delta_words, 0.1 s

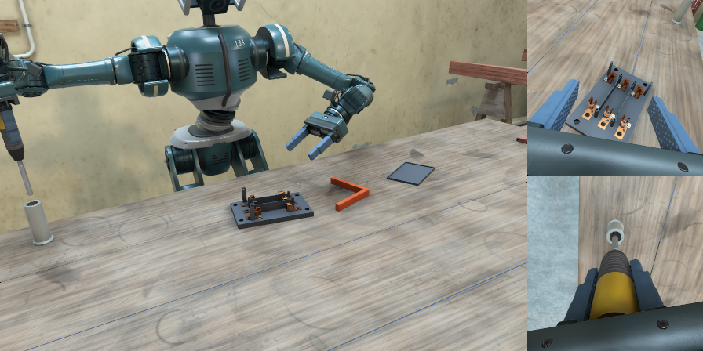R -583 252 888, 1 100 1, 71 0 -70, 35. L 77 371 1012, -73 46 -50, -57 0 82, 80. Base. Camera 529, -2 40 92, 100 6 0

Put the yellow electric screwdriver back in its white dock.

R down 1 close 14 L right 0 tipaway 0 B500500500
